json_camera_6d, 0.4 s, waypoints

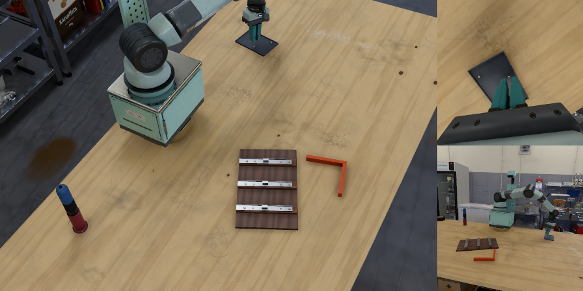R 142 -428 2187, -1 75 67, -86 34 -39, 10. Camera 1465, -6 -64 -77
{"arm": {"position": [0.142, -0.428, 2.187], "rotation": [0.518, 0.572, -0.636, -0.855, 0.339, -0.391], "gripper": 0.010}}

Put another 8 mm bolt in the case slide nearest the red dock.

{"arm": {"position": [0.131, -0.429, 2.205], "rotation": [0.552, 0.554, -0.623, -0.834, 0.366, -0.413], "gripper": 0.010}}
